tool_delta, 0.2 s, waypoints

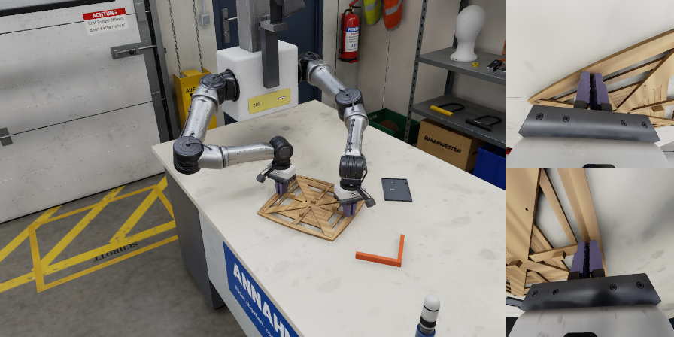R 55 869 1314, 0 100 0, -78 0 63, 5. L 276 870 1161, 0 100 0, -96 0 -27, 6. Base. Camera 896, -3 51 86, 100 6 0

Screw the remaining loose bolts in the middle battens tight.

R499500502501499557501 L500500501500500557499 B500500500
